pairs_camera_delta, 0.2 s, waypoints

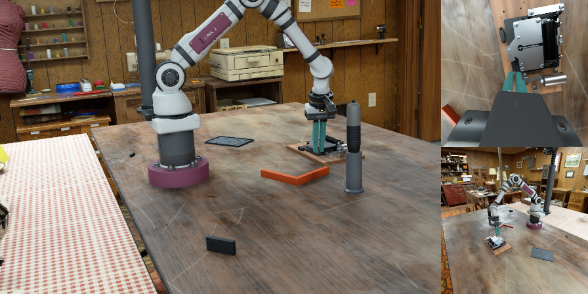R 290 2 1576, 4 90 44, 99 -8 6, 6. Camera 450, -7 -97 -25

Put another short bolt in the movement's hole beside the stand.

position x=+1 y=+0 z=+1 grip=-3
